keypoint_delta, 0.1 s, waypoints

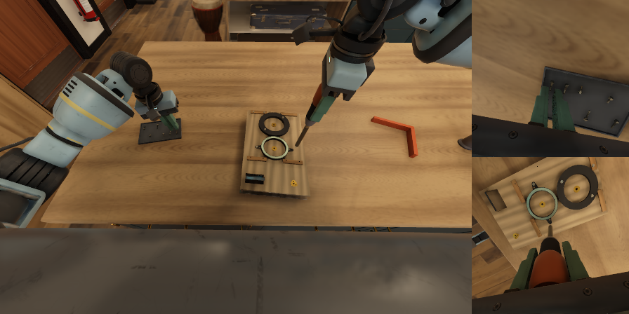R 185 266 286, -2 100 1, 27 0 96, 37. L -219 440 390, 15 99 3, -98 16 -14, 8. Base. Camera 473, 0 86 51, 100 0 0

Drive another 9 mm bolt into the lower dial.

R501499500508499535488499465 L500501500497500499506498500 B500500500
